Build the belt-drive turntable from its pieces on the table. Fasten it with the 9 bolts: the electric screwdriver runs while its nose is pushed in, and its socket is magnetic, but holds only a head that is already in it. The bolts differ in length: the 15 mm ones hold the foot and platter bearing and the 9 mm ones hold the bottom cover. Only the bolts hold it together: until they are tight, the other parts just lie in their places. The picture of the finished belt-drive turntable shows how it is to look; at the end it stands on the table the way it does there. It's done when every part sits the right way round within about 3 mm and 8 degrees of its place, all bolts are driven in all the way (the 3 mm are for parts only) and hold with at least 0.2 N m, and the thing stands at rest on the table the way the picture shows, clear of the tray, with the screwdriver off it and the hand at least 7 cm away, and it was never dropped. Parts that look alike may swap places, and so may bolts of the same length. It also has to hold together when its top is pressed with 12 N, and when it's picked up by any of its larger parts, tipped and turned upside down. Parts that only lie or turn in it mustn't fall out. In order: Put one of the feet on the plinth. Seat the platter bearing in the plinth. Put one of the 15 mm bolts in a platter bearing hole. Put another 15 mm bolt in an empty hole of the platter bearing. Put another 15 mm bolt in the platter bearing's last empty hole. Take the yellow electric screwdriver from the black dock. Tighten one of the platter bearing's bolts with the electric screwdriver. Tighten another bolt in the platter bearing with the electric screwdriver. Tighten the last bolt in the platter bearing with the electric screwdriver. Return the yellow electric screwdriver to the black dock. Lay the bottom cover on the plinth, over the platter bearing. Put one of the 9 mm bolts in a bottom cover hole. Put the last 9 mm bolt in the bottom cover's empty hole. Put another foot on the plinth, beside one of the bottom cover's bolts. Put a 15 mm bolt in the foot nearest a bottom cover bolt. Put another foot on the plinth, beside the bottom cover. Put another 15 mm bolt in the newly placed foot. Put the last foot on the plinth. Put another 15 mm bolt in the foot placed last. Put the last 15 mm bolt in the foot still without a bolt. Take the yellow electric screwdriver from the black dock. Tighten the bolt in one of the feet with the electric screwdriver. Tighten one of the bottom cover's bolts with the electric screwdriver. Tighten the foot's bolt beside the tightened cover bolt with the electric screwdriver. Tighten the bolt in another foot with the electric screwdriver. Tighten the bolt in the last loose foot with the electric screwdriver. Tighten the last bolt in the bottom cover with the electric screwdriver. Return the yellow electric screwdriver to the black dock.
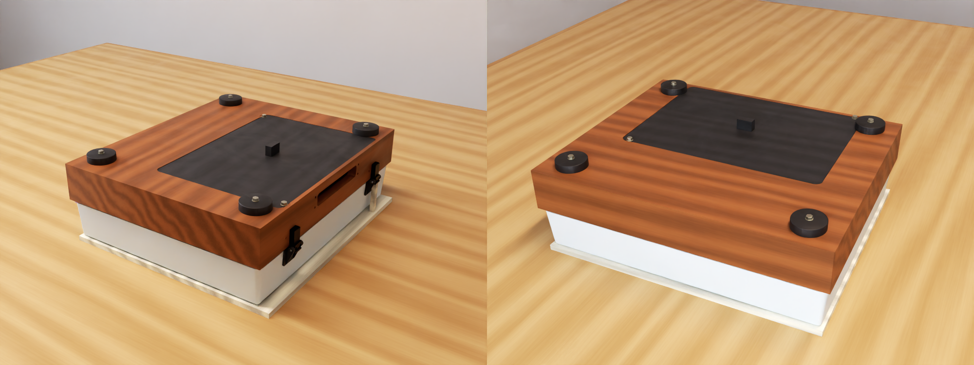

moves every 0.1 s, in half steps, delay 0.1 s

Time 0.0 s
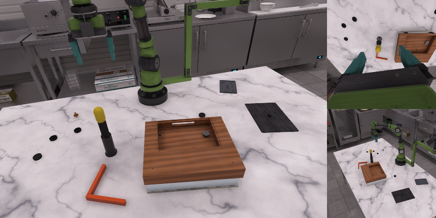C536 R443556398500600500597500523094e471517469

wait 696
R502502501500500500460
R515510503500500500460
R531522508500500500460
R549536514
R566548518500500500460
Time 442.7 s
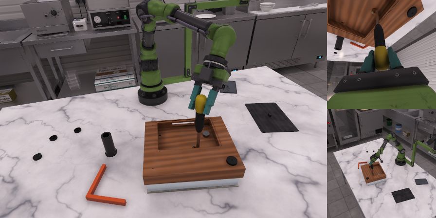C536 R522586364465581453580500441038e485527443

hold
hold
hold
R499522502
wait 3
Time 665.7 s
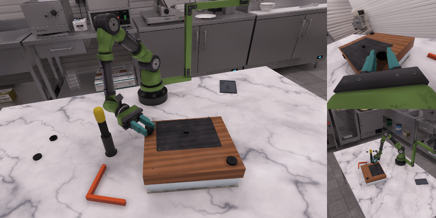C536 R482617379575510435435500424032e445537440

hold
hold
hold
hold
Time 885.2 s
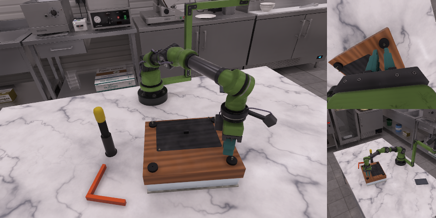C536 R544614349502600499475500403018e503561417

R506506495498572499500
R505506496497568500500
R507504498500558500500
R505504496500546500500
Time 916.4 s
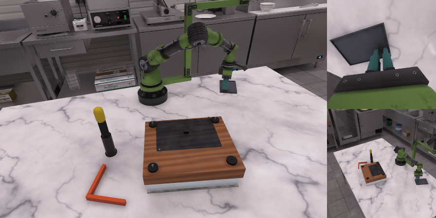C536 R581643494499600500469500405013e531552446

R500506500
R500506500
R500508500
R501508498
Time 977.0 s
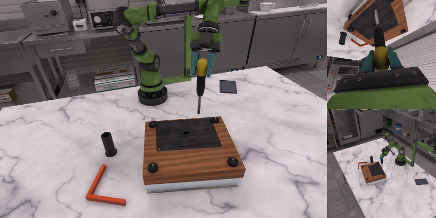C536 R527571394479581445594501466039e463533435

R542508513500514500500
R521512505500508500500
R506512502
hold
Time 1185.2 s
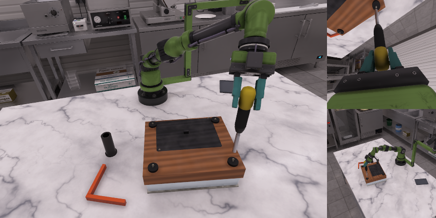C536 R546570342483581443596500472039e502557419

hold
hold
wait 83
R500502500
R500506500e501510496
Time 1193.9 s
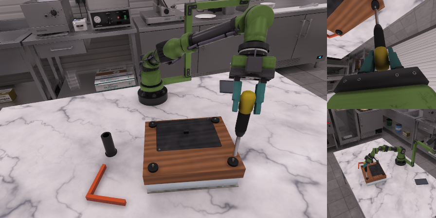C536 R546572341484580443596500472039e501558418

R500510500
R499512502
R497510500
R500510500
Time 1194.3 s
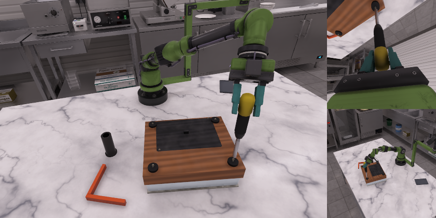C536 R546574341484580443596500472039e499560417

R500506500
R499504502
hold
hold
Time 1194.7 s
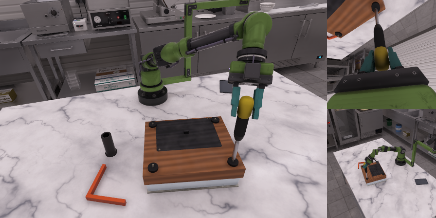C536 R546575341484580443596500472039e498560416

hold
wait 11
R501500498
hold
R503500500
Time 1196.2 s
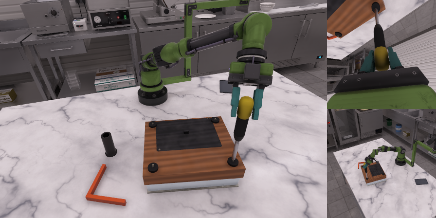C536 R546576341484580443596500472039e498560416

R502500501
R500502500
R500502500
hold
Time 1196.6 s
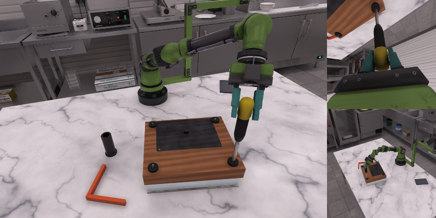C536 R546576341484580443596500472039e498560416

hold
hold
hold
hold
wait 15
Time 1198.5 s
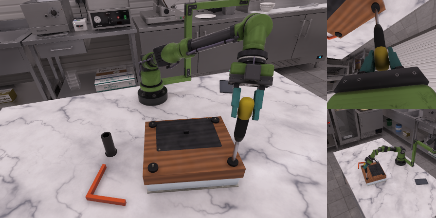C536 R546576341483580443596500472039e498560416

hold
hold
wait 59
R500496500
R500492500
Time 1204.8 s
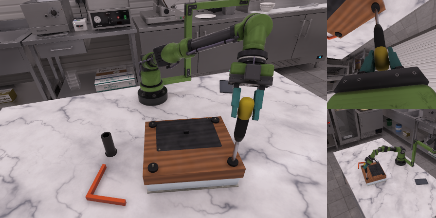C536 R546576341483580443596500472039e498560416

R496490502
R492492507
R490494510
R493498512
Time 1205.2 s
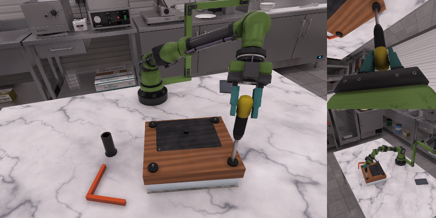C536 R545575342484580443596500472039e497560416

R494502508
R496506505
R496508502
R497506500
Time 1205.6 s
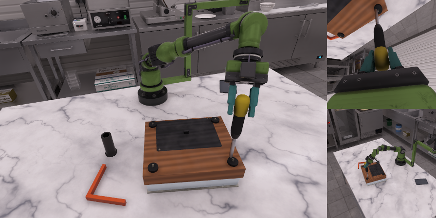C536 R544576344484580443596500472039e494559415

R500504500
R501502498
R502500497
hold
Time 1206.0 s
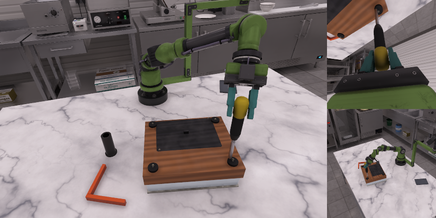C536 R544577343484580443596500472039e493560415

R503498500
R503500500
R504500498
hold
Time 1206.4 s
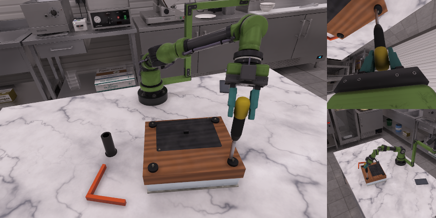C536 R545577343484580443596500472039e494560415

R500496500
R498496503
R498492503
R500488500
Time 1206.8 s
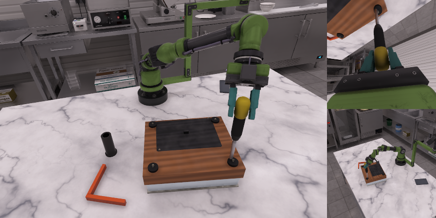C536 R545577343484580443596500472039e494560415

R502486497
R505488494
R506488492
R507488490
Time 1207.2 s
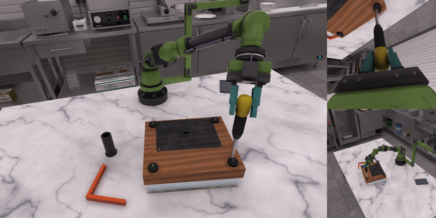C536 R545575342484580443596500472039e496559416

R505486494
R503486500
R502488501
hold
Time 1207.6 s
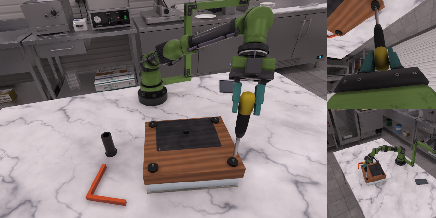C536 R546572341484580443596500472039e500559418

hold
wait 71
R499500502500504500500
R497504500500508500500
R498510499500510500500
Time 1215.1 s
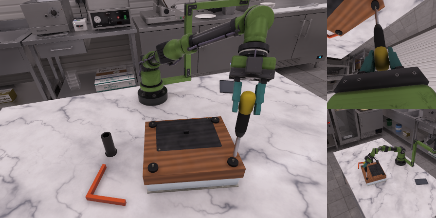C536 R546572341483580443596500471039e501558418

R498514499500514500500
R498512499500516500500
R500510500
R500506500500504500500
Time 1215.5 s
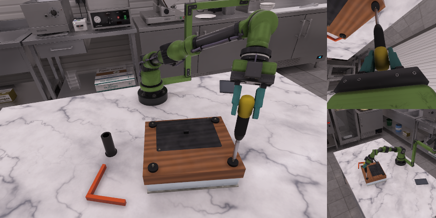C536 R546575341478580445593500462039e505560419

hold
hold
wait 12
R499500502
R499502502
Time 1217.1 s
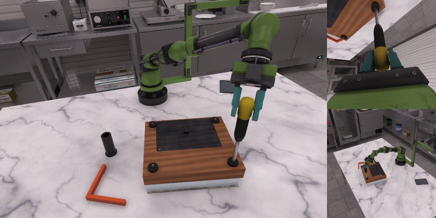C536 R546576341477580445592500460039e505560419

hold
R500502500
hold
hold
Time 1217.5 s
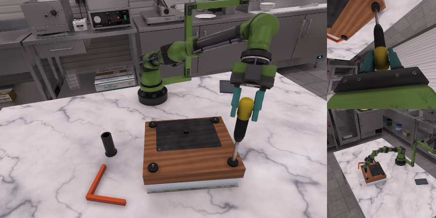C536 R545576341477580445592500460039e504560418

hold
hold
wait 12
R500498503
hold
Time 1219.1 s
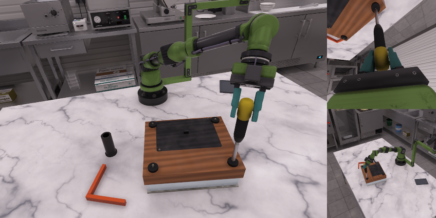C536 R545576341477580445592500460039e504560418

hold
R502500501
R502504501
R500506500
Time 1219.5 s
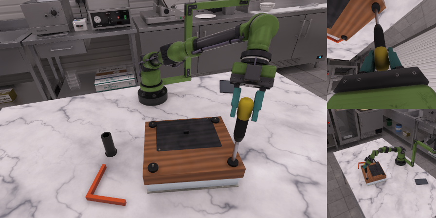C536 R545576341477580445592500460039e504560418

R498506499
R500510500
hold
R500510497
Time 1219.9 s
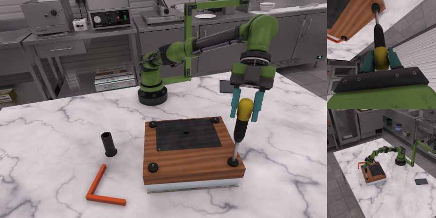C536 R546577341477580445592499460039e503560418

R500510497
hold
hold
hold
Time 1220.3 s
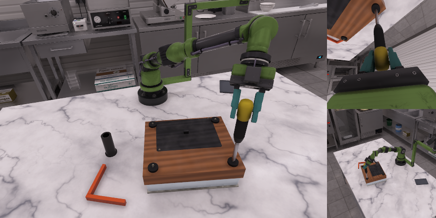C536 R546577341477580445592499460039e503561418

hold
R500510500
hold
hold
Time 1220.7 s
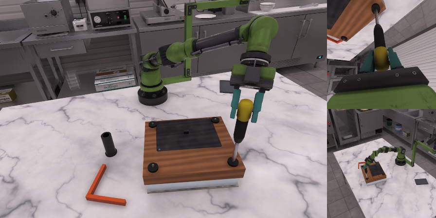C536 R546577341477580445592499460039e503561417

hold
R500508497502500501500
R500510497
hold
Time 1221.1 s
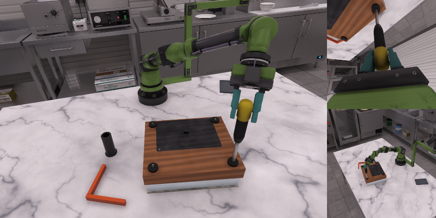C536 R546578341477580445592499461039e503561417

R500510500
hold
hold
hold
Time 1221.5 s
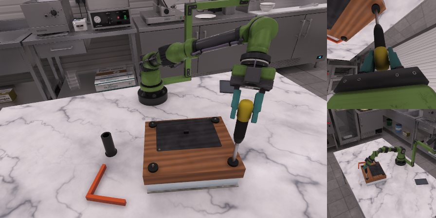C536 R546578341477580445592500461039e502561417

hold
R501510498
hold
hold
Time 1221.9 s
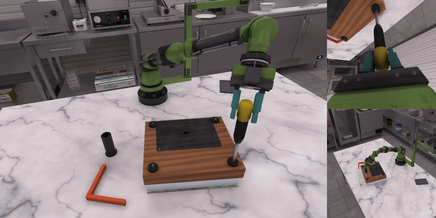C536 R546578341477580445592500461039e503561417

R498510499
hold
hold
R501510498
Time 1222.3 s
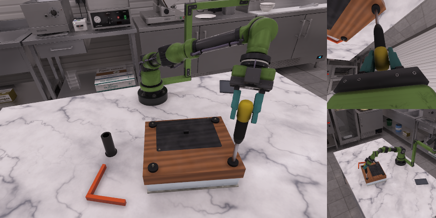C536 R546578341477580445592500461039e502561417

hold
hold
hold
R498510499
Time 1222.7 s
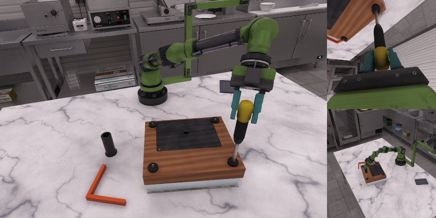C536 R546578341477580445592500461039e503561417

hold
hold
R500510497
hold
